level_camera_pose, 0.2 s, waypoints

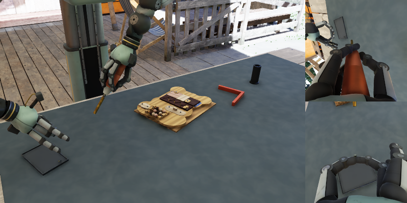R -330 541 750, 60 71 37, 52 0 -85, 0, tips 0 -7 128, 23 86 141, 0 6 130, -23 86 141. L -143 427 861, -43 86 -28, 73 51 46, 27, tips 0 15 144, 23 0 146, 0 -30 147, -23 -1 146. Base. Camera 644, 0 50 87, 100 0 0
R418635437560571537552500415000t500500500i500500500m500500500r500500500 L464607465457586472573551546027t500500500i500500500m500500500r500500500 B500500500

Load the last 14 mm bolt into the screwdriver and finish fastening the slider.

R418635438560571537552501414000t500502499i500498500m500497498 L447607455452582468569558544012t500483492m500528491
